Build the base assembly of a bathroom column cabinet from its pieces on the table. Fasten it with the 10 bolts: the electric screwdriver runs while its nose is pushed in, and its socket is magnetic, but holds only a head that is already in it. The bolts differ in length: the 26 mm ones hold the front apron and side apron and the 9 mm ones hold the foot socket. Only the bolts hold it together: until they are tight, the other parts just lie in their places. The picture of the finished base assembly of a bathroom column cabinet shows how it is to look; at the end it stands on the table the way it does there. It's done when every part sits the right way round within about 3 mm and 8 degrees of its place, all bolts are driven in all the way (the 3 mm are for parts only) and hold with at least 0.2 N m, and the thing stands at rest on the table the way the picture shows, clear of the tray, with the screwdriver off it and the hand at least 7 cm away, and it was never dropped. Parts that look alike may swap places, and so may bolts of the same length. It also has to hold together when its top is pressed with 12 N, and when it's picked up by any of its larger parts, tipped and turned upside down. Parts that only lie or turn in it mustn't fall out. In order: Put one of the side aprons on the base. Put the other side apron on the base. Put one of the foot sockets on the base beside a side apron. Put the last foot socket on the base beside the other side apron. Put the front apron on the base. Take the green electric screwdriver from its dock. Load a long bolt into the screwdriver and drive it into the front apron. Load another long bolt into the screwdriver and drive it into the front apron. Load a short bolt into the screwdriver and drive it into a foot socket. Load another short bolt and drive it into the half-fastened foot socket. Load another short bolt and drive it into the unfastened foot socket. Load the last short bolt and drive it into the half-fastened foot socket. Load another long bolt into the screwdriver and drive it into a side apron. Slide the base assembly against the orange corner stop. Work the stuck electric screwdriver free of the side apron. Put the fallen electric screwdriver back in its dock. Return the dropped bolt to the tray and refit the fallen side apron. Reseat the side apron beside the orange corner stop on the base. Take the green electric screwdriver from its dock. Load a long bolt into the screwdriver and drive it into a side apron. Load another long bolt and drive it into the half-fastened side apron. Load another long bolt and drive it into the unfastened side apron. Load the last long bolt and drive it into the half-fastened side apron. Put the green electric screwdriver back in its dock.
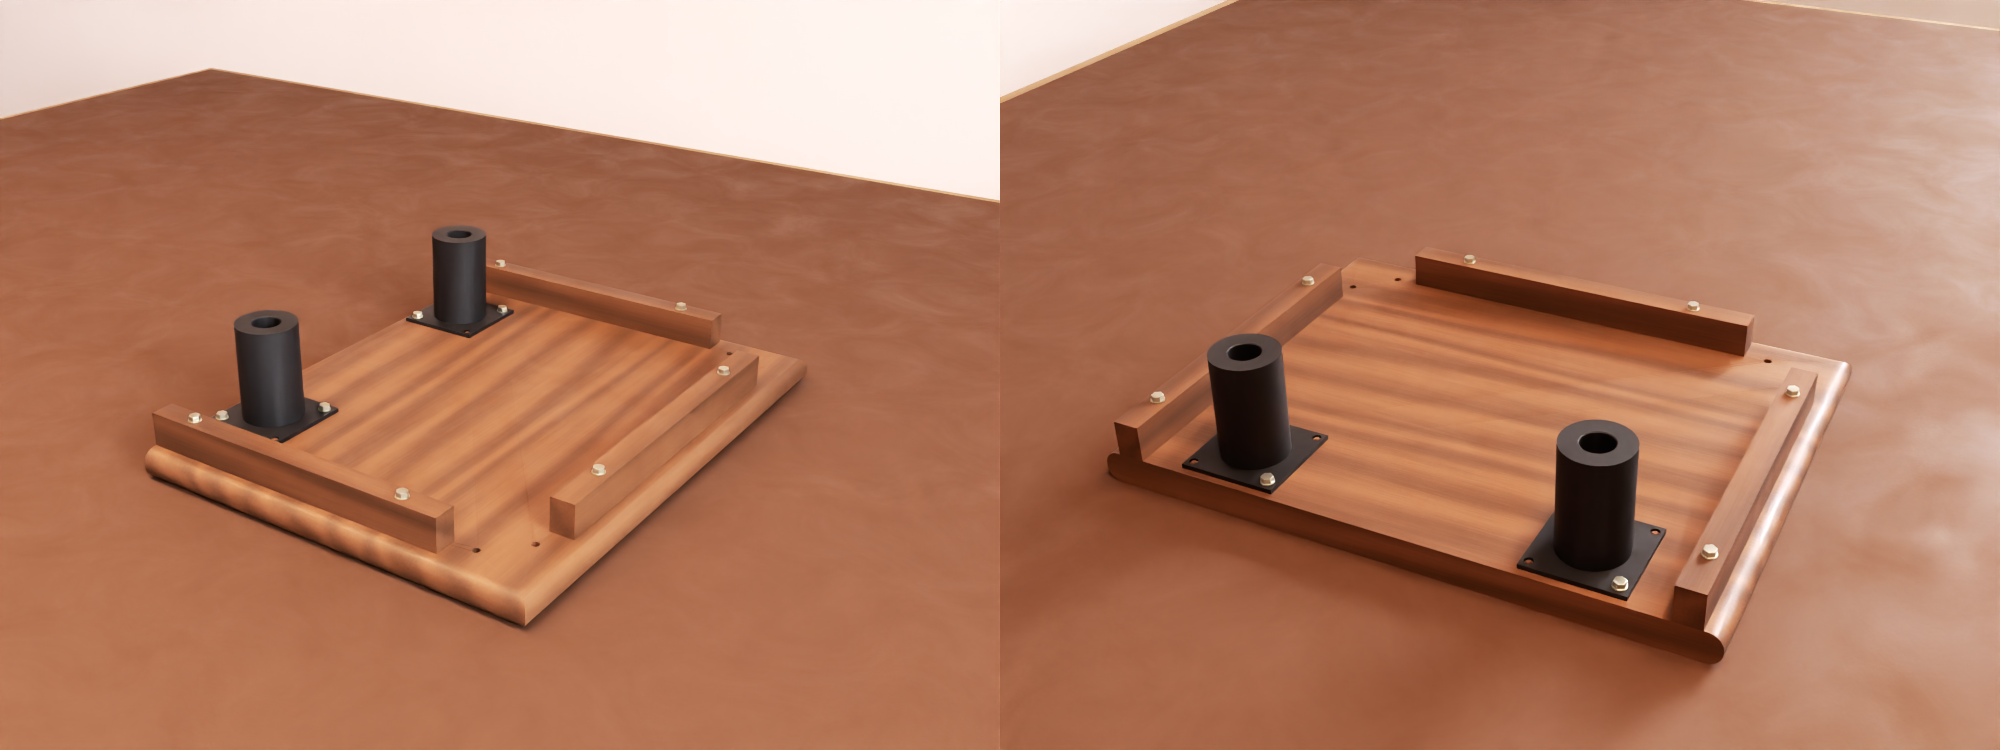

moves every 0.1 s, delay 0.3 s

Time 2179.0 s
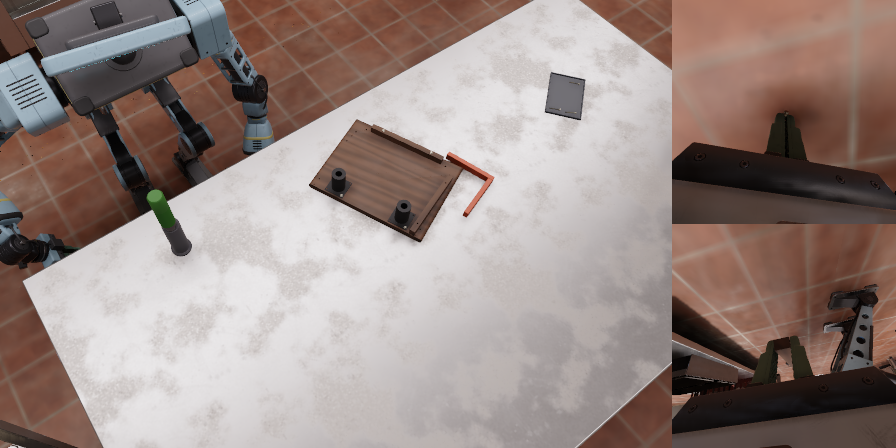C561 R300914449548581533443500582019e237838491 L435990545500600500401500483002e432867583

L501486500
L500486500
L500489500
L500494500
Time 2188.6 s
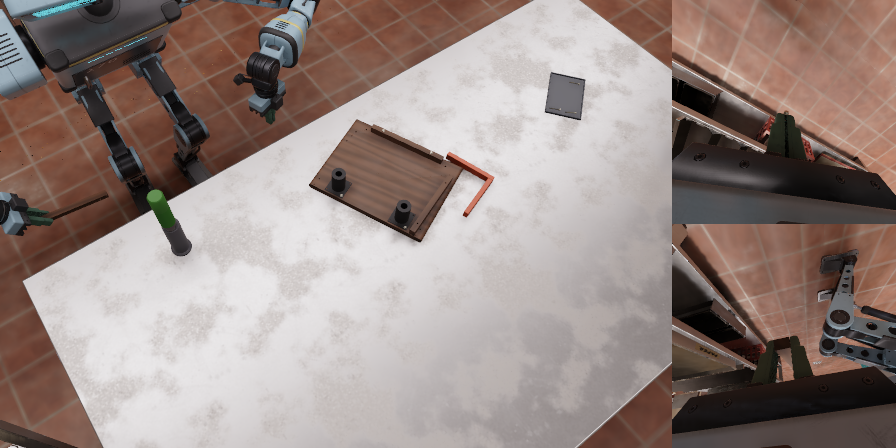C561 R306840442548581533443501582019e226786479 L455835524500600499556501583002e480781597

R500466500e512458507 L500466499e476461505
R500467499e513459508 L500467499e475462505
R500469499e514462509 L500469499e474464505
R500471499e514464510 L500471499e473466506
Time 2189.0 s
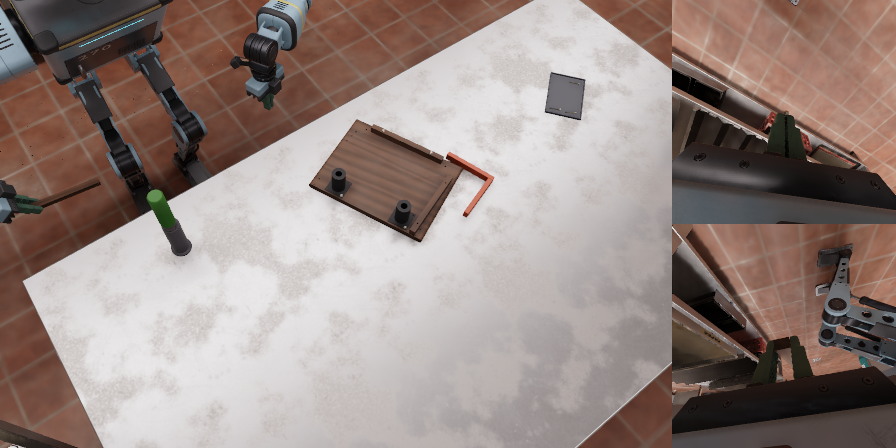C561 R306824442548581533443501582019e224769477 L455819524500600499556501583002e480766597

R501474500e515466511 L499474499e473469506
R501477500e515469511 L499477499e472472505
R500481500e515473511 L500480499e472476506
R500484500e515476512 L500484500e472479506
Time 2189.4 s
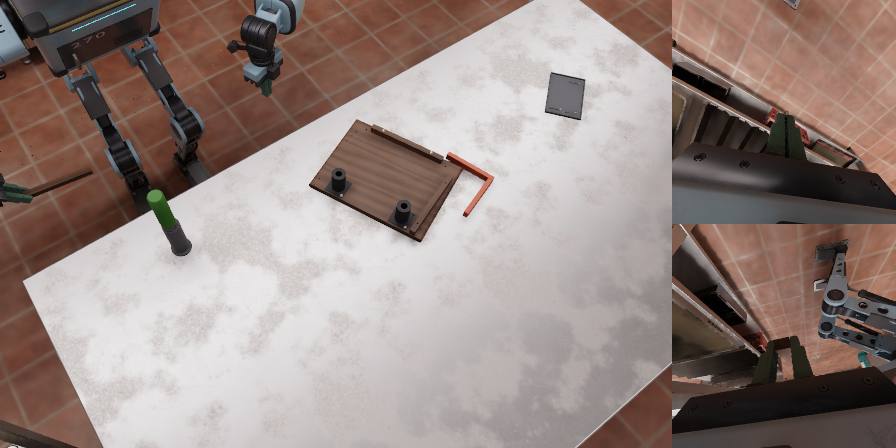C561 R306811442548581533443501582019e223756475 L455806524500600499556501583002e480753597

R500488500e515480511 L499489500e473483505
R500493500501500501500e514484510 L499493500e474487505
R500497500e513488510 Le476491504
Re512492510 L500500499501500500500e478494504
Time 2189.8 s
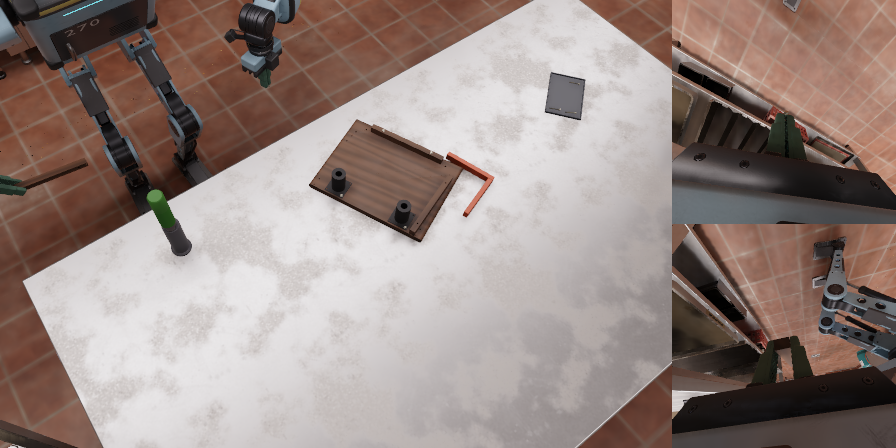C561 R306804442548581533443500582019e223747475 L455798524500600499556501583002e479747598

Re511495509 Le481495503
Re509496508 Le485495503
Re507497506 Le488496502
hold
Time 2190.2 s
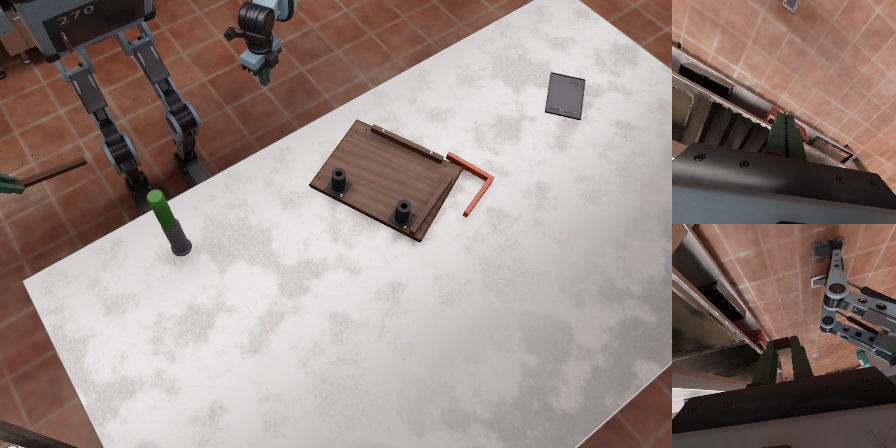C561 R306803442548581533443499582019e225745476 L455798524500600500556500583002e476745598

hold
hold
R500498500 L500498500
hold
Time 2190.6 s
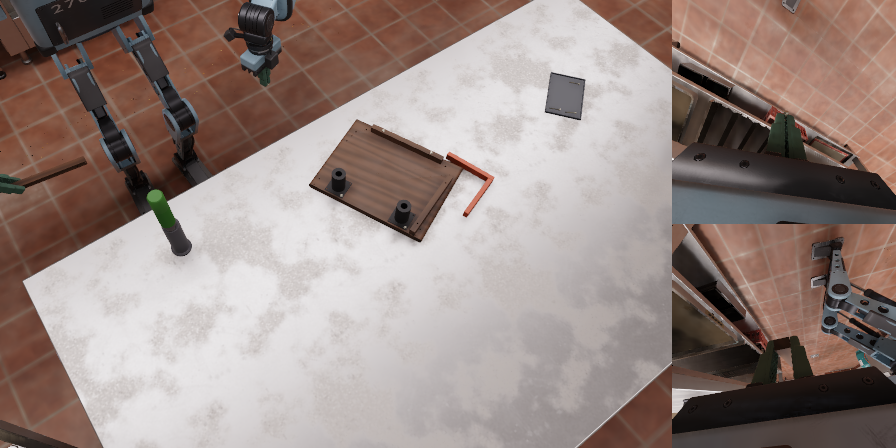C561 R306804442547581534443499582019e226744477 L454798524500600500556500583002e473745599

hold
hold
hold
hold
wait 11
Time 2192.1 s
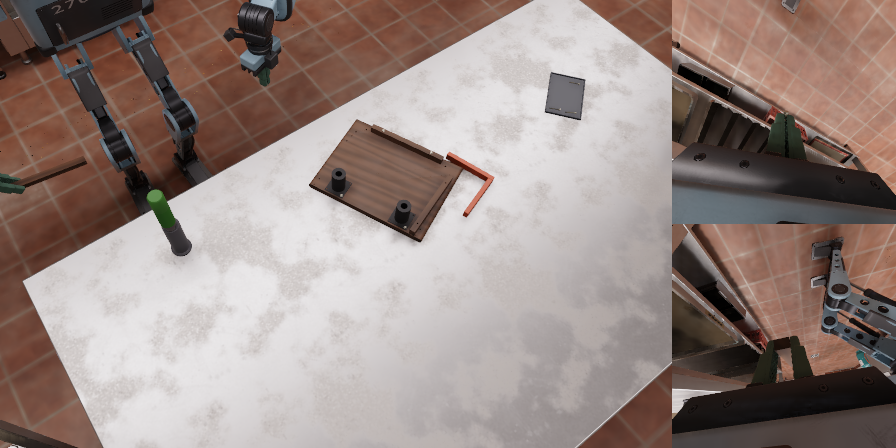C561 R306803442547581533443499582019e226744477 L454798524500600500556500583002e473745599

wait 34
R501498500 L501498499500499500500
R502494499 L503494497500496500500
R505487498 L507487493500491500500
R509478499 L511476488500484500500
R511471499 L513468485500478500500
R512467499 L513464483500475500500
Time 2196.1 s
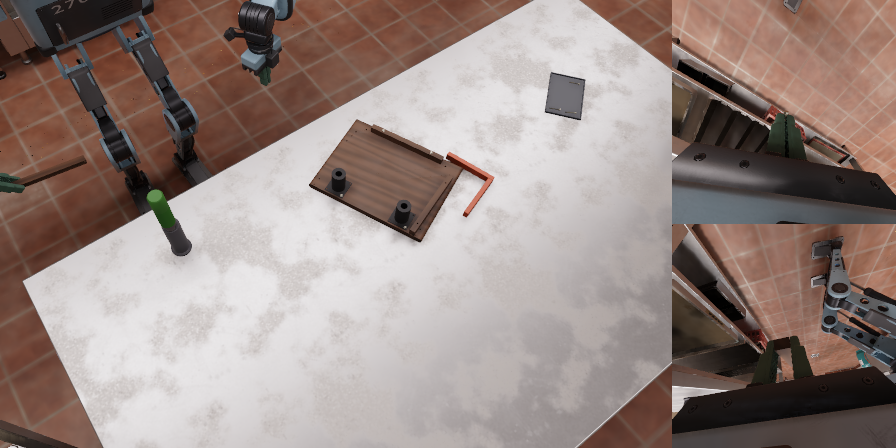C561 R307801442547581533443499582019e226743476 L456795523500600500550500586002e474744597

R512465500 L512465483500476500500e506488479
R512463499 L511471485500479500500e507482483
R511463498 L510478489500484500500e505483488
R511465498 L507486493500490500500
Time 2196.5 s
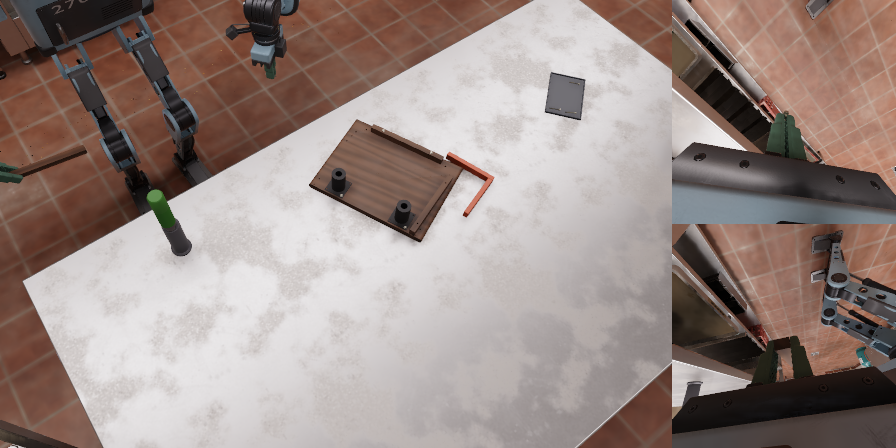C561 R312786442547582533443499582019e226738472 L462780516500600500517500599002e476741589

R511468500 L504493496500495500500e502492496
R510473500 L502497499500498500500
R507478499
R504485499
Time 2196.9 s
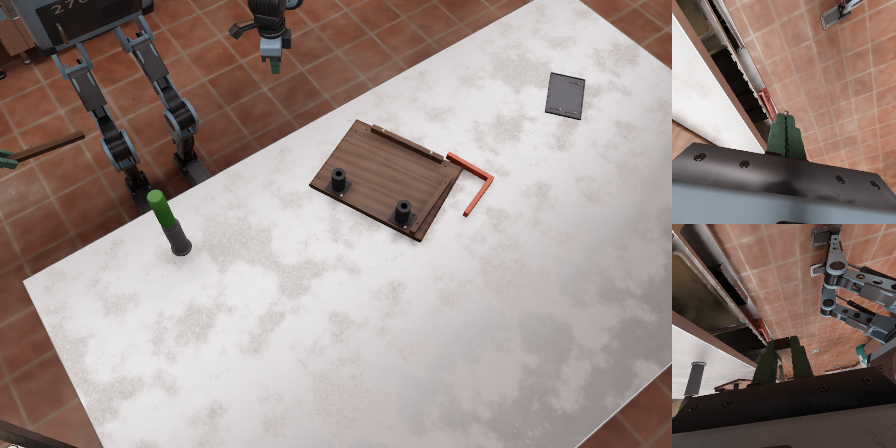C561 R317771441547582533443499582019e228730467 L465773512500600501500499600002e477735586

R502492499
hold
hold
R500500500
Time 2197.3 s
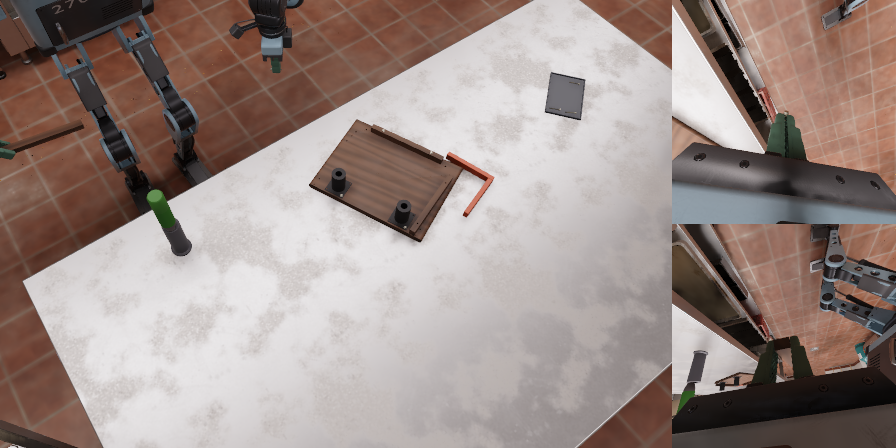C561 R319764441547582534443499582019e228724464 L465773512500600500499500600002e477735586

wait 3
B500502500
B501506500
B501509500
B502512500
B502515500
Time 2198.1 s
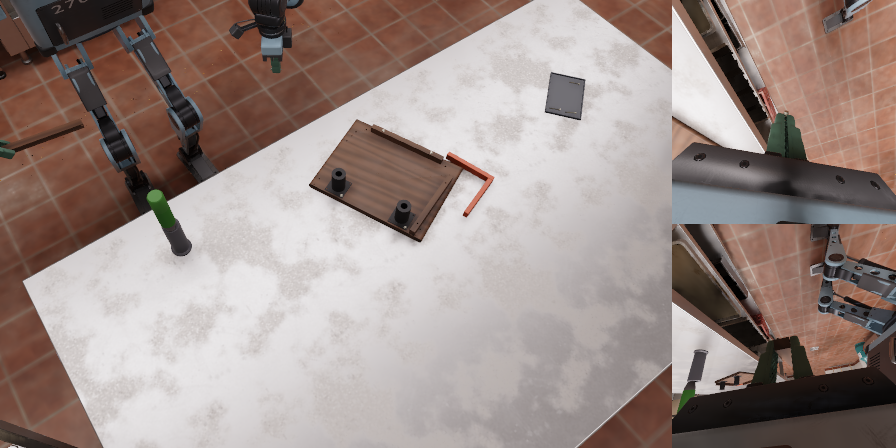C561 R320764441547581534443499582019e229724465 L465773512500600500499500600002e478735586

B502517500
B503520500
L500500500 B504523500
B504525500
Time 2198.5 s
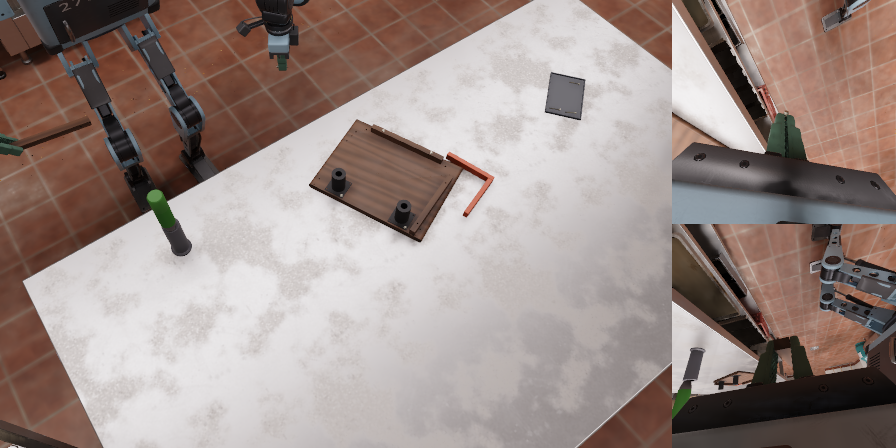C561 R325764444547581534443499582019e235724467 L471773515500600500499500600002e484735589

B503527500
B504529500
B504531500
B505533500
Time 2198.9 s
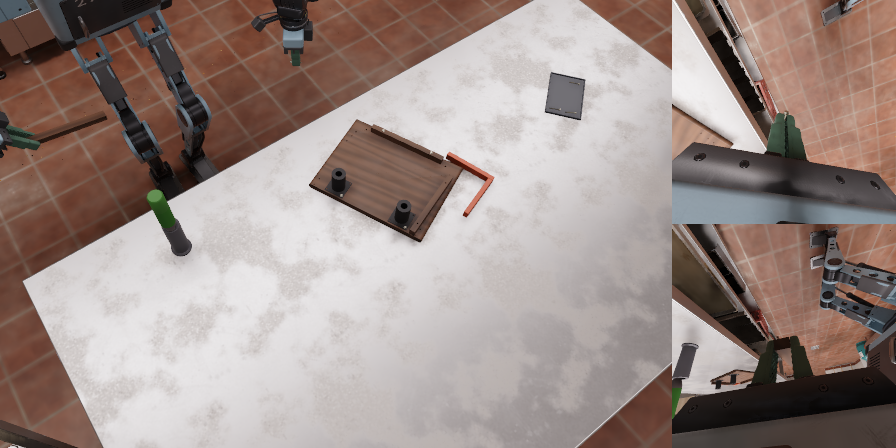C561 R335764448547581534443499582019e245724472 L480773520500600500499500600002e494735594

B505535500
B505536500
B505537500
B505538499
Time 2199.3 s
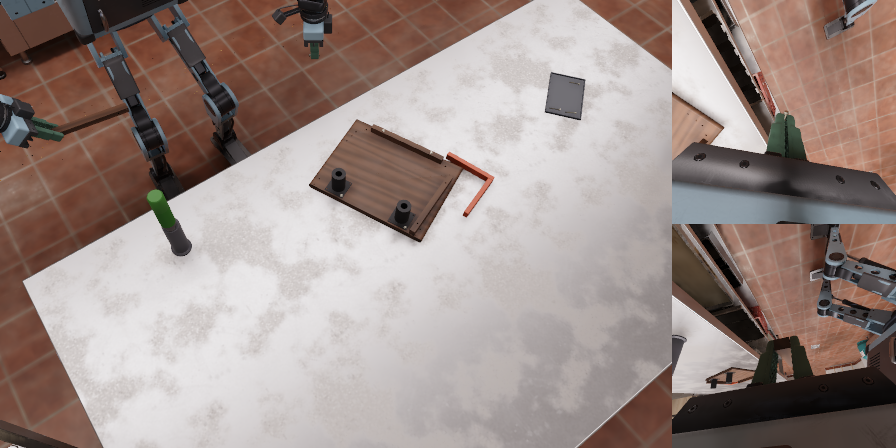C561 R347764455547581534443499582019e258724479 L493773526500600500499500600002e507735601

B505538499
B505538500
B506538500
B506538500
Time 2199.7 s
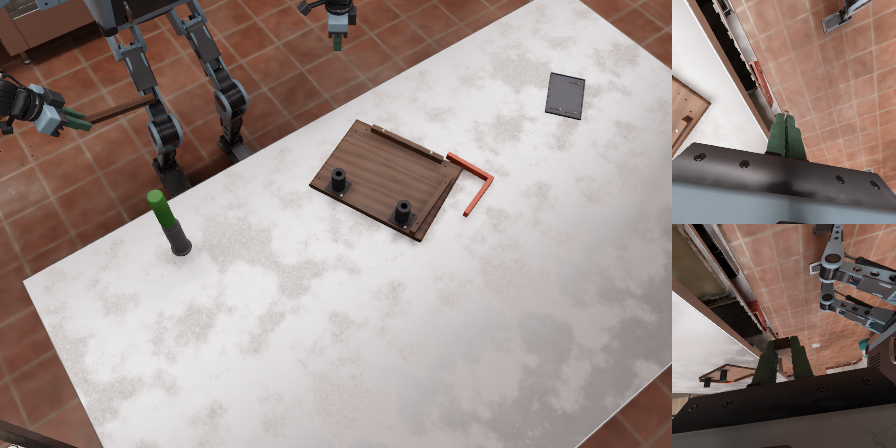C561 R362764463547582534443499582019e273724487 L508773534500600500499500600002e522735608

B505538500
B505538500
B505537500
B505535500
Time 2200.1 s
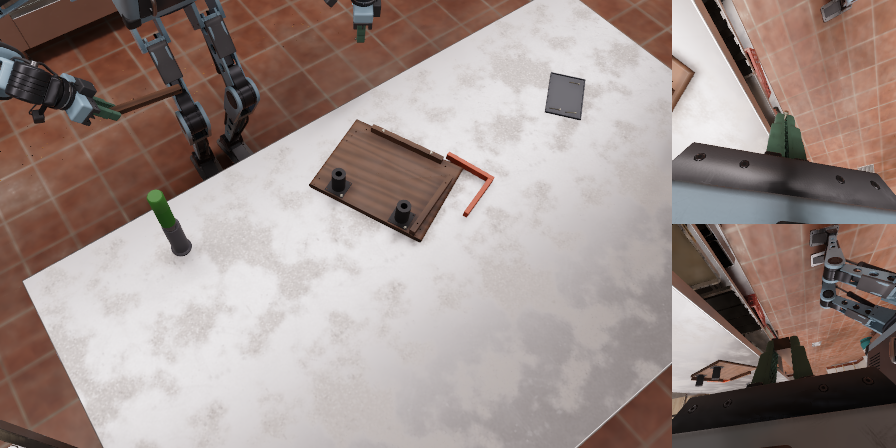C561 R378764470547582534443499582019e288724495 L523773541500600500499500600002e538735616

B505534500
B505533500
B504531500
B504529500
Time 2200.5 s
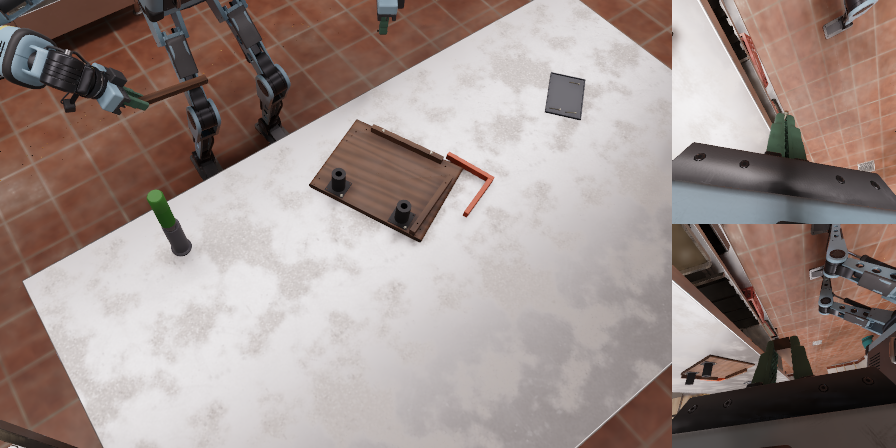C561 R392764478547582533443499582019e303724502 L538773549500600500499500600002e552735623

B504526500
B503524500
B503522500
B503520500
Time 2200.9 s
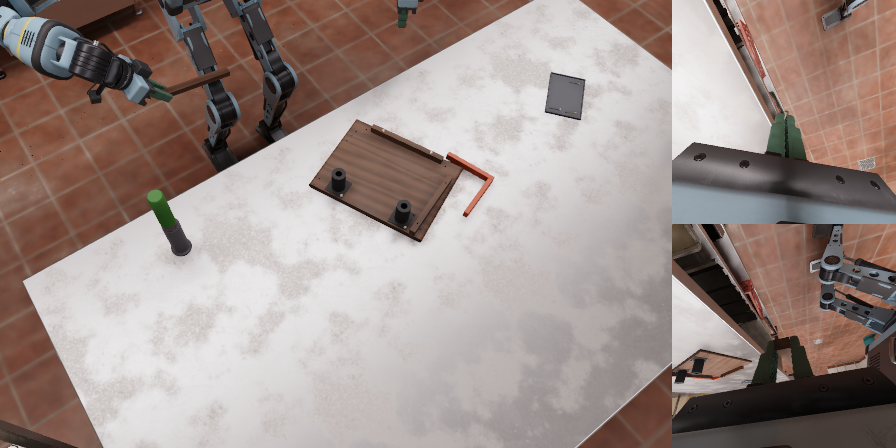C561 R404764484547582533443499582019e315724508 L550773555500600500499500600002e564735629

B502517500
B502513500
B502510500
B501508500
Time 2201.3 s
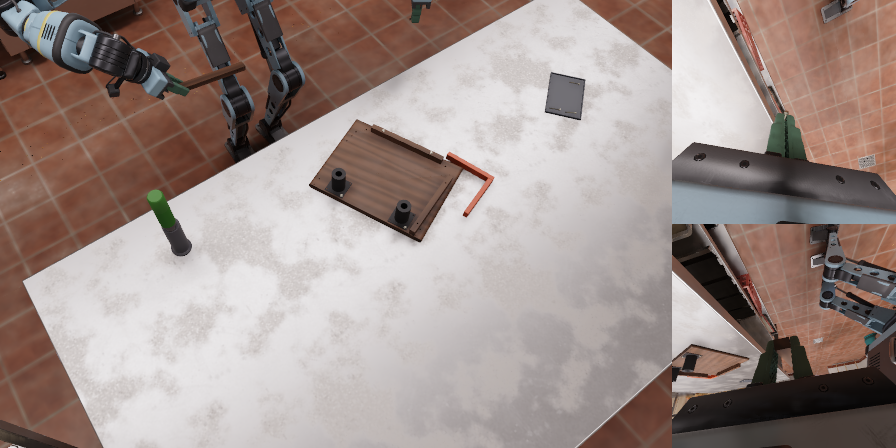C561 R413764488547582533443499582019e323724512 L559773559500600500499500600002e572735633

B500505500
hold
B504503500
B510507500
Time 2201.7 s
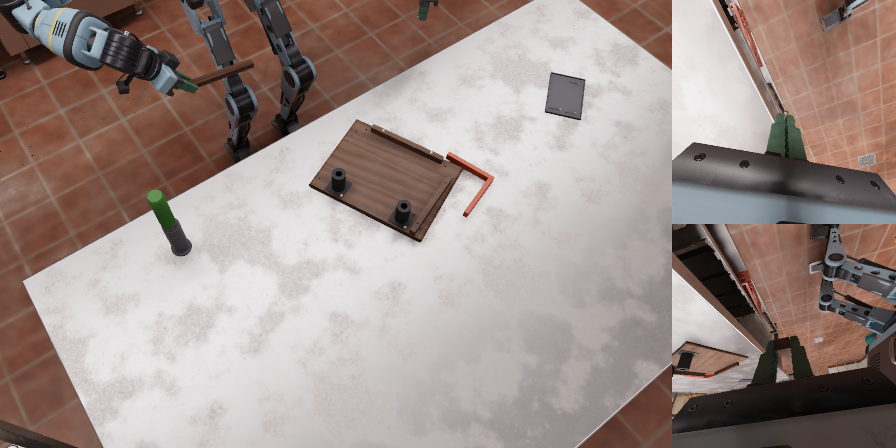C561 R417764490547582534443499582019e326724514 L562773561500600500499500600002e575735635

B517513500
B524518499
B531522499
B536526500
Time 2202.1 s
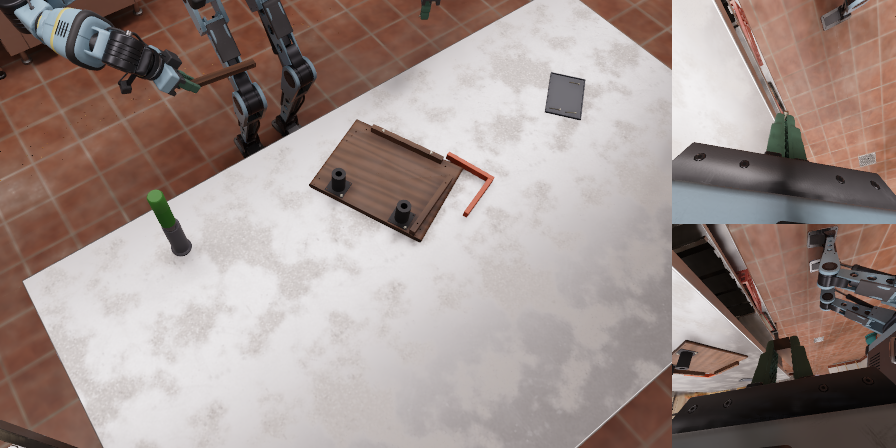C561 R419764489548581533443499582019e331724512 L565772560500600500499500600002e580735634

B540529500
B544532500
B546534500
B548536499
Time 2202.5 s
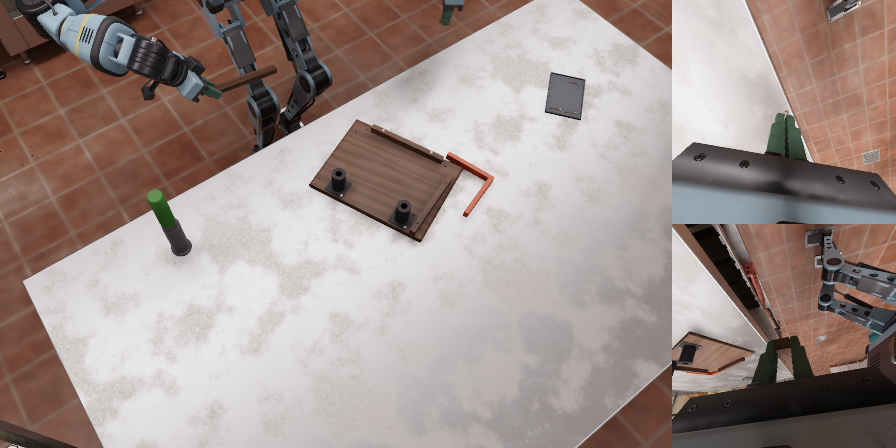C561 R436764483547581533443499582019e348724506 L582772554500600500500500600002e598735627

B549536499
B549535500
B547534500
B545533499
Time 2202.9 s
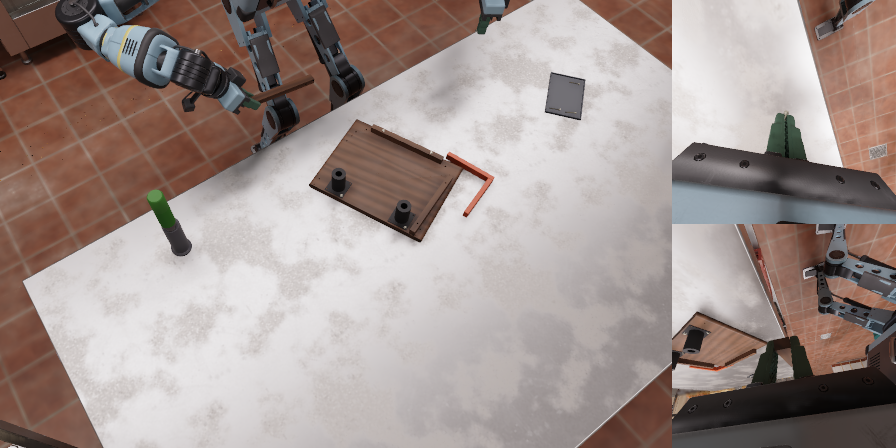C561 R461764475547582533443499582019e373724498 L607773545500600500500500600002e623735618

B542530499
B537527500
B532523500
B526519500
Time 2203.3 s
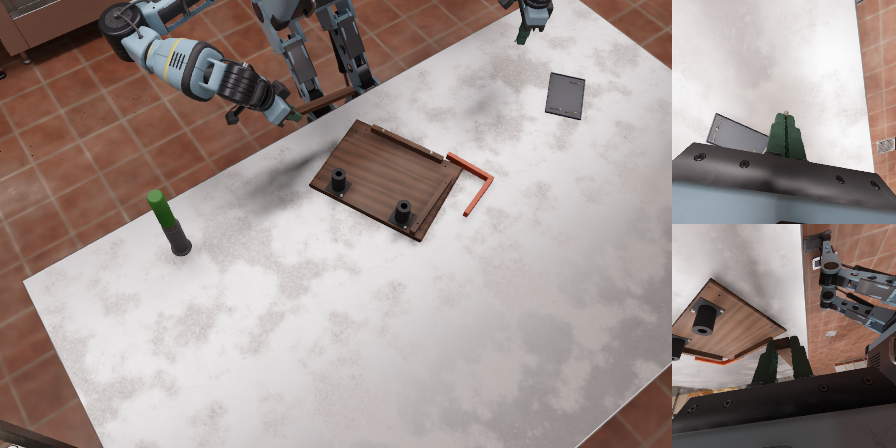C561 R485764466547582533444499583019e397724489 L631773537500600500500500600002e646735610

B520515500
B513510500
B506505500
hold
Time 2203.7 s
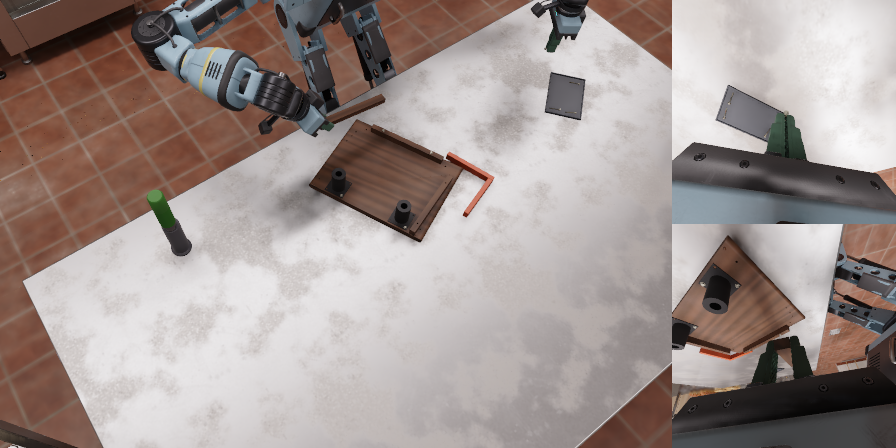C561 R501764461547582533444499583019e411724484 L647773531500600500500500600002e660735605

hold
hold
hold
hold
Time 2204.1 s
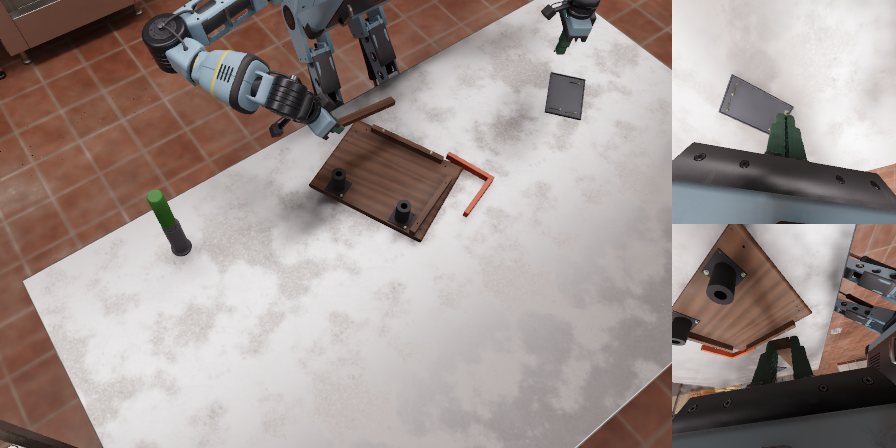C561 R503764460547582533444499583019e413724484 L649773530500600500500500600002e662735604

hold
hold
hold
hold
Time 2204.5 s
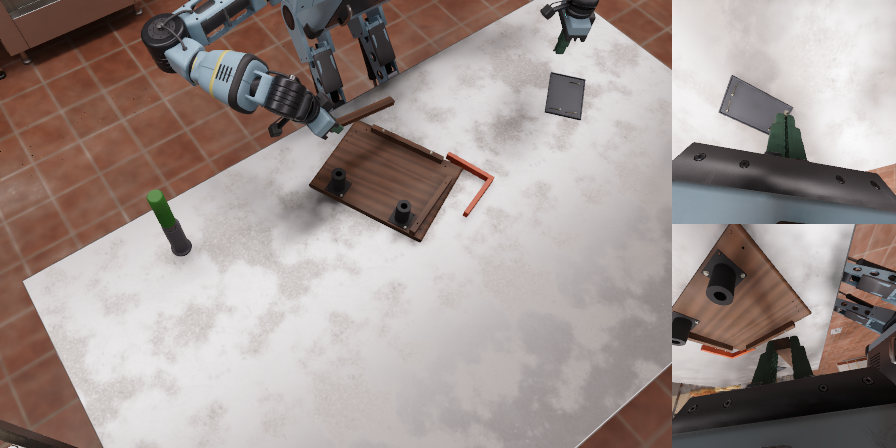C561 R503764460547582533444499583019e413724484 L649773530500600500500500600002e662735604

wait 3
L501501499
L504504496500499500500
L509509491500497500500
L515514486500495500500
L520518482500493500500
L522521479500492500500
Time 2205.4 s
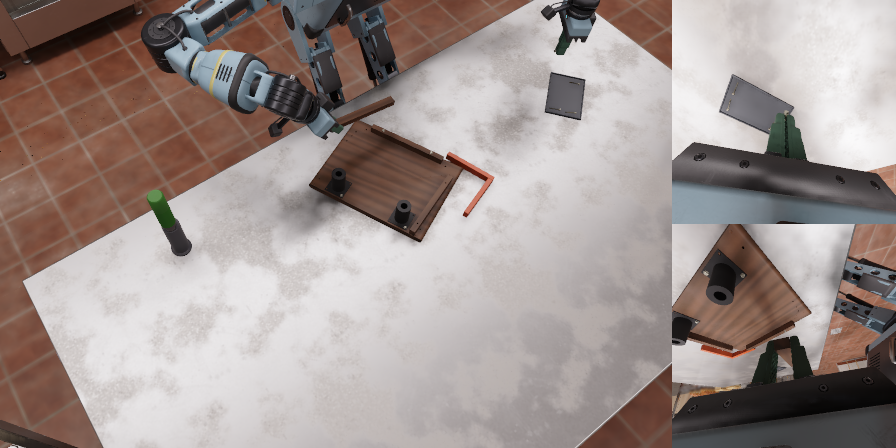C561 R503764460547582533444499583019e413724484 L651774529500600500499500600002e662736603

L521522480499492499500
L517521483499494499500
L512520489500496499500
L506520494
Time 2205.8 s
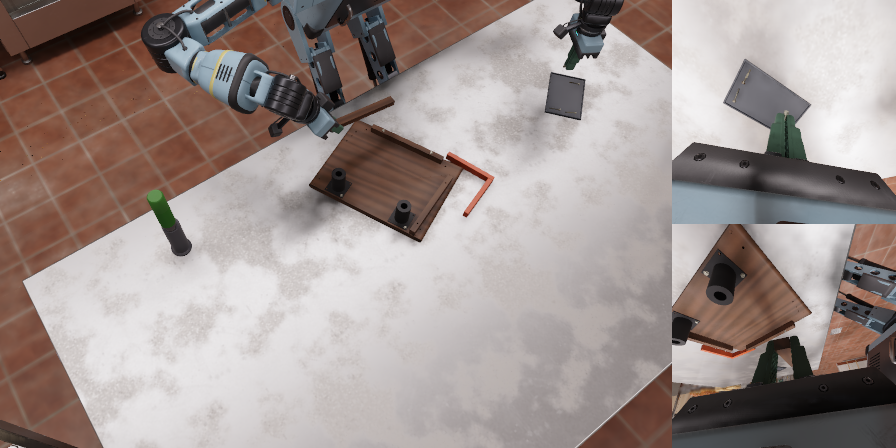C561 R503764460547582533444499583019e413724484 L659782521499600501488499599002e661739596

L502517498499499500500
L500512499
L500507500500500500500
hold
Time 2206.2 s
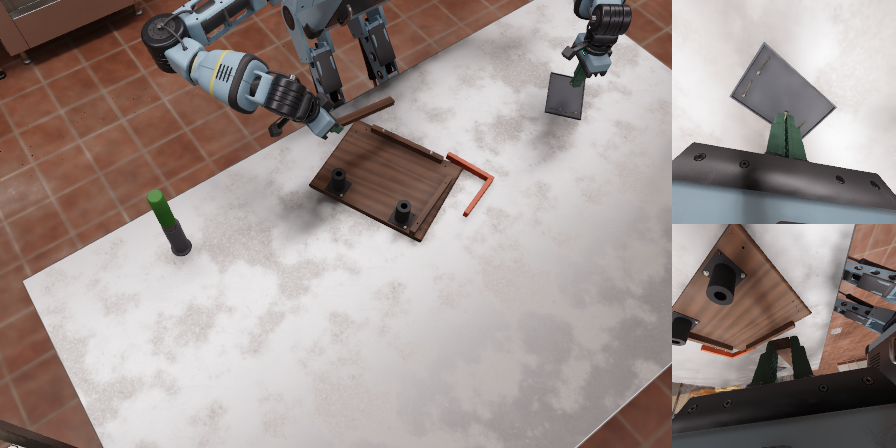C561 R503764460547582533444499583019e413724484 L664791517500600501483499598002e659742593

hold
hold
hold
hold
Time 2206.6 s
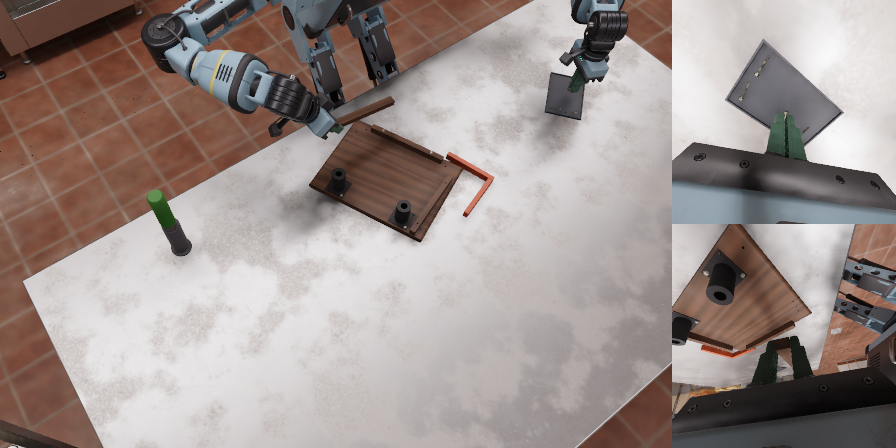C561 R503764460547582533444499583019e413724484 L664794517500600500483500598002e659743593

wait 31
L500502500
L500503499
L499504499
L499504500
L500505500
L501504500
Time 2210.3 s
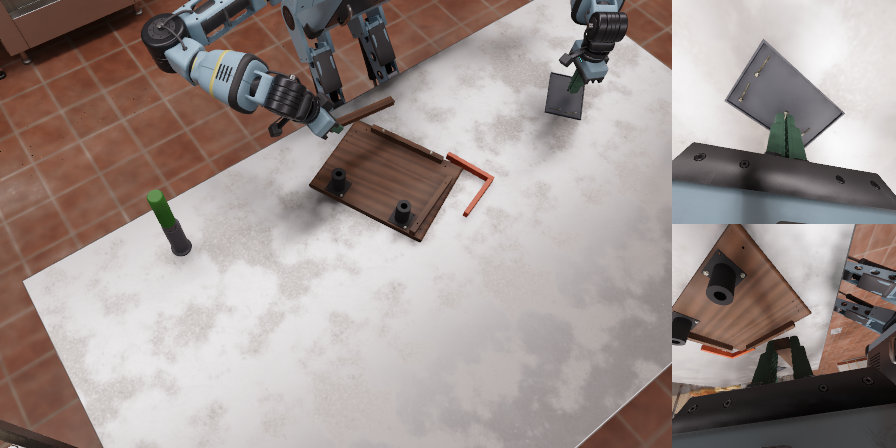C561 R503764460547582533444499583019e413724484 L664795516500600501483499598002e659743593

L500504500
L500504500
L501504500
L501503500
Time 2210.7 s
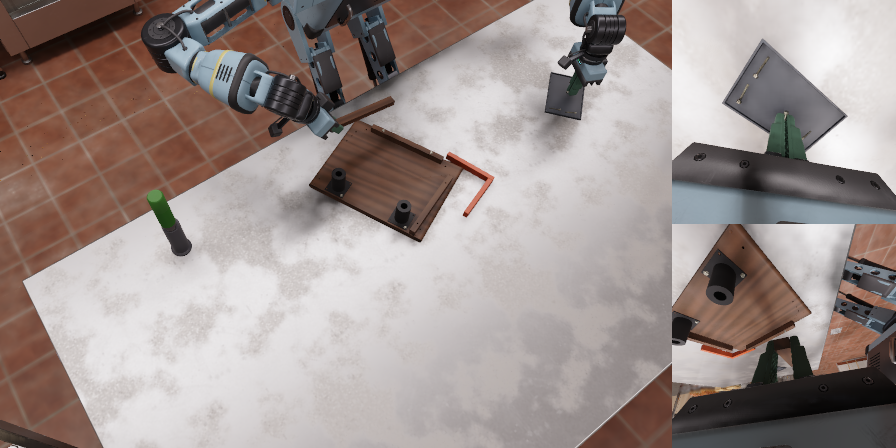C561 R503764460547582533444499583019e413724484 L664797516500600500483500598002e658744593

L500503500
L500504500
L500504499
L500504499
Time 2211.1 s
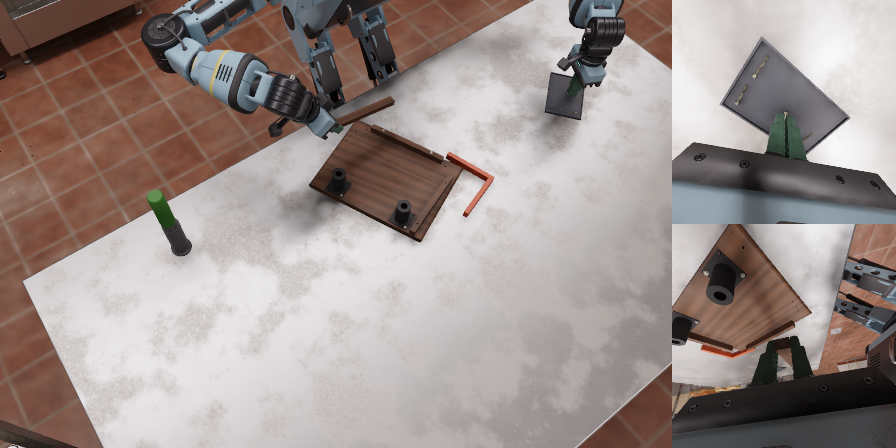C561 R503764460547582533444499583019e413724484 L664798516500600500483500598002e658744593

L500503500
L500500500
hold
hold
hold
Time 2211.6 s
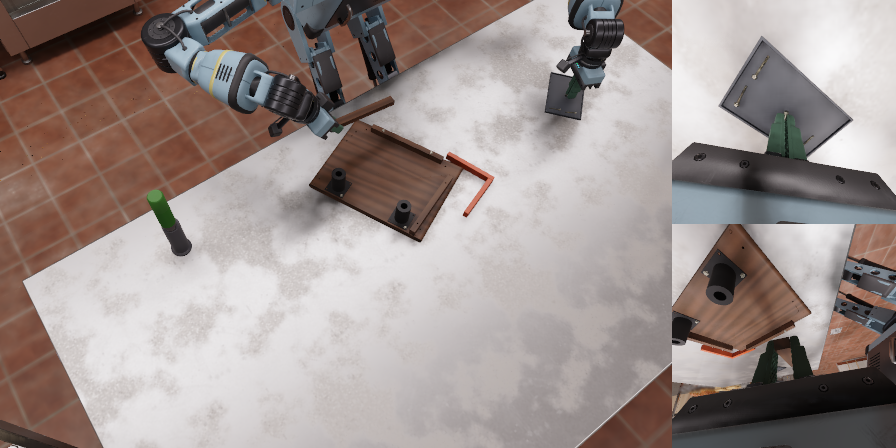C561 R503764460547581533444499583019e413724484 L664799516500600500483500598002e658745593

hold
hold
hold
L500500500500500500514
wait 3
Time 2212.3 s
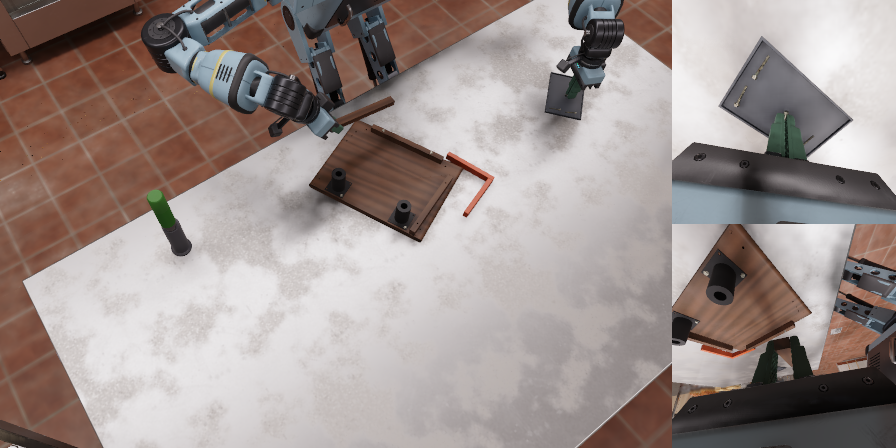C561 R503764460547582533444499583019e413724484 L664799516500600500483500598010e658745593

hold
L499498501
L499494501500500500508
L500487500
L500480499500500500510
L499477499
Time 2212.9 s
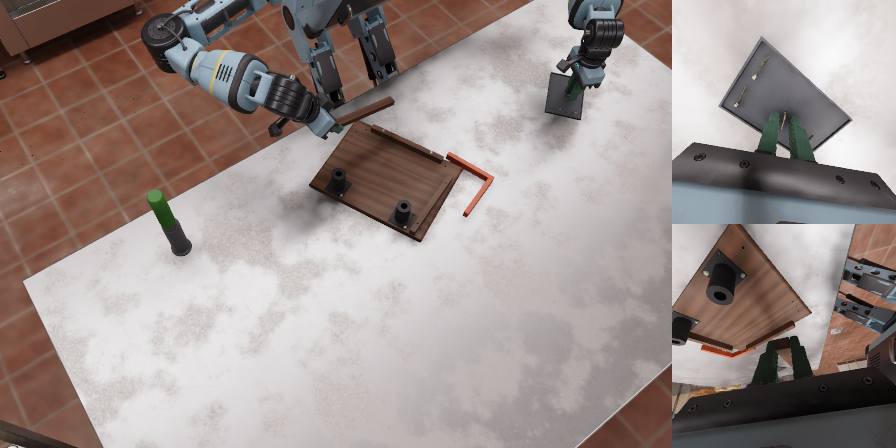C561 R503764460547582533444499583019e413724484 L664799516500600501483499598016e658744593

L500479498
L500485499
L500490499
L500495500
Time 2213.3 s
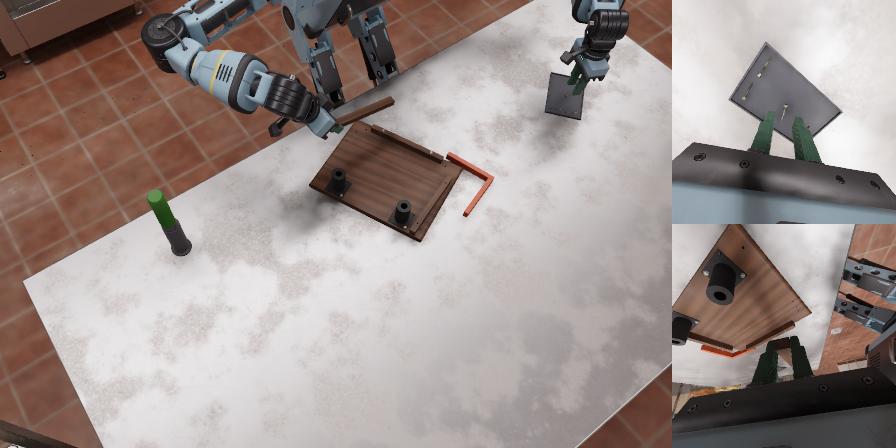C561 R503764460547581533444499583019e413724484 L663790516500600500483500598026e659741592

L500498500
hold
hold
hold
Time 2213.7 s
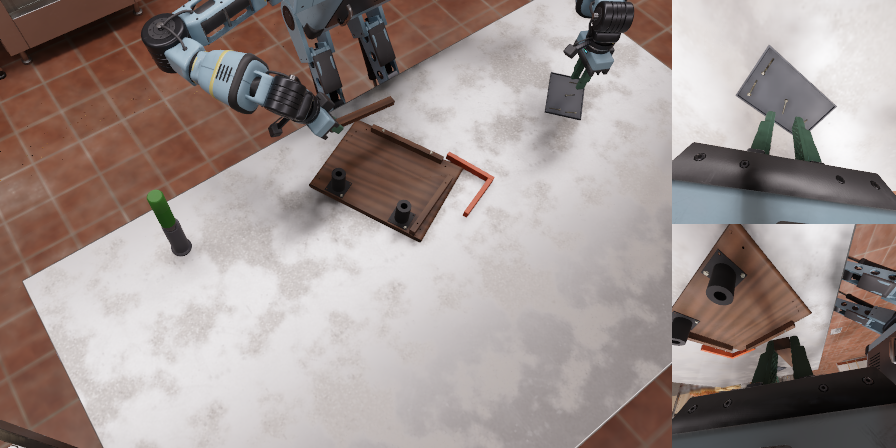C561 R503764460547582533444499583019e413724484 L664786516500600500483500598026e660740592

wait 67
R500498500 L500498500
R499494500 L500494501
R499490500 L499487503
R500486501 L496479505
R500485501 L490473510
R499489500 L481471519e506487515
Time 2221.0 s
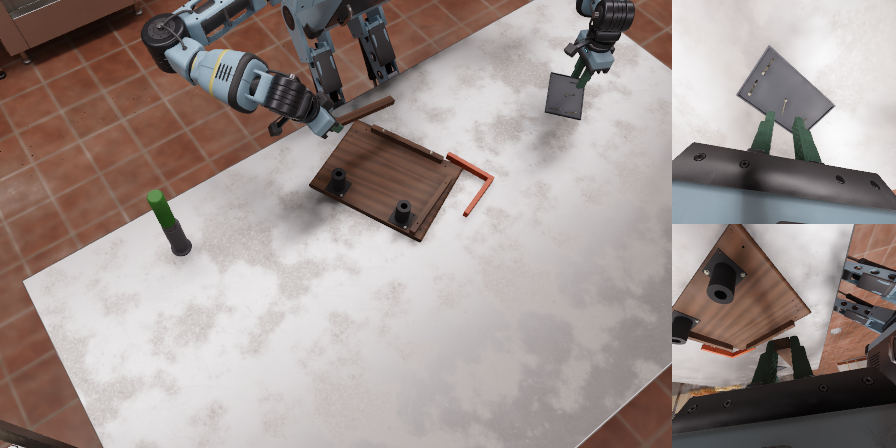C561 R503762460547582533444499583019e413724484 L663784516500600500483500598026e660739592

R499493499 L475472524e507482520
L473473525e507480520
L473476524e506480517
L475478522
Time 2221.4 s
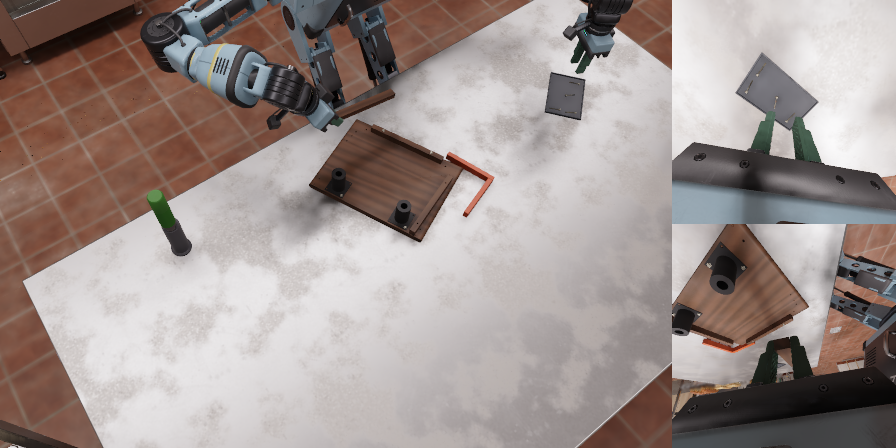C561 R503757460547582533444499583019e413723483 L657772522500600500483500598026e663733598

L478481519e503484511
L482486515
L487489511
L493493507
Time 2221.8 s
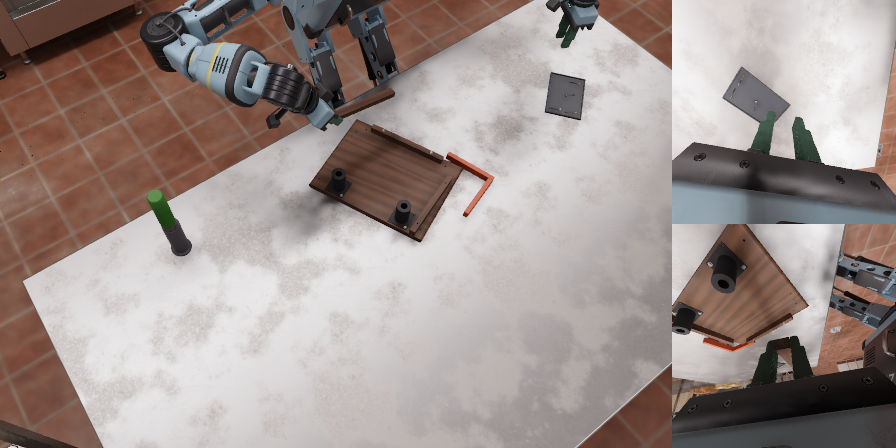C561 R503756460547581533443499583019e413723483 L646762532501600500483500598026e664725605

L496497504
hold
L500500500
hold
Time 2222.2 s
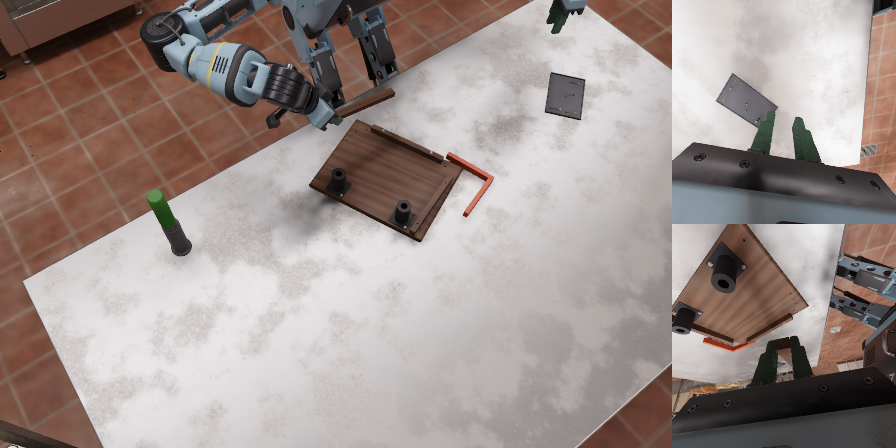C561 R503756460547582533443499583019e413723483 L641758536500600500483500598026e665723607

hold
hold
hold
B501497500
